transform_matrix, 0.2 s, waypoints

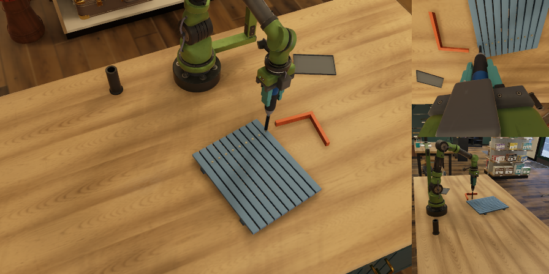R 336 101 194, 1 0 -100, 18 -98 0, 32. Camera 1026 -385 1171, -53 22 -82, 38 92 -1
matrix: 0.983 0.183 0.011 0.336 0.183 -0.983 -0.001 0.101 0.011 0.003 -1.000 0.194; gripper: 0.032

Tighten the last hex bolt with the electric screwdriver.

matrix: 0.983 0.184 0.001 0.336 0.184 -0.983 -0.003 0.101 0.001 0.003 -1.000 0.192; gripper: 0.000
